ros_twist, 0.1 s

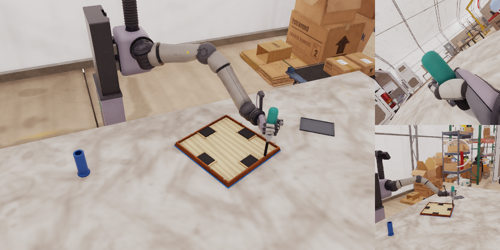R 418 -752 185, 64 -76 10, -77 -64 9, 0, tips 30 49 89, 16 28 65, 5 26 63, -7 23 60. Base. Camera -232 -1495 914, 28 74 -61, 94 -35 0

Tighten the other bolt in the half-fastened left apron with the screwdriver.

twist: {linear: {x: 0.004, y: 0.000, z: -0.004}, angular: {x: 0.00, y: 0.00, z: 0.00}}
gripper: {position: 0.000}
thumb: {thumb_x: 0.000, thumb_y: 0.000, thumb_z: 0.000}
index: {index_x: 0.000, index_y: 0.000, index_z: 0.000}
middle: {middle_x: -0.014, middle_y: 0.000, middle_z: 0.000}
ring: {ring_x: 0.000, ring_y: 0.000, ring_z: 0.000}
cmd_vel: {linear: {x: 0.000, y: 0.000}, angular: {z: 0.00}}
